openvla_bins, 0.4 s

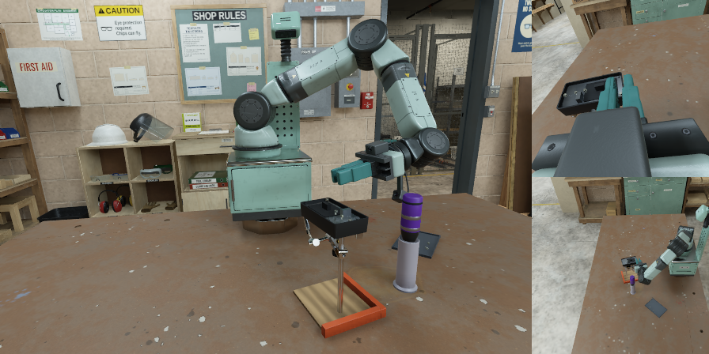R 155 -2 590, -93 29 -25, -31 -20 93, 11. Camera 391, -4 -97 -24

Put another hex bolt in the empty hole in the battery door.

188 108 156 146 176 54 54
